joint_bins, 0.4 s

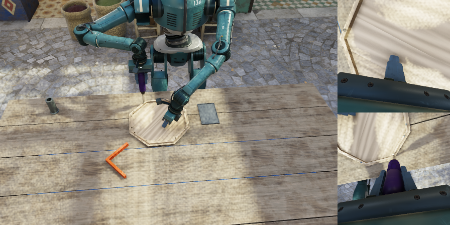R joints 66 64 -72 130 -100 94 65, 341 -236 176, 1 0 -100, -1 -100 0, 33. L joints 73 -10 -108 40 -72 52 -76, 515 -134 24, -2 -38 -93, -87 47 -17, 0. Torso joints 406. Base. Camera 1358 -194 1064, -66 6 -75, 9 100 0

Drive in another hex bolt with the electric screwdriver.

128 128 128 128 128 128 128 0 128 128 128 128 128 128 128 0 128 128 128 128
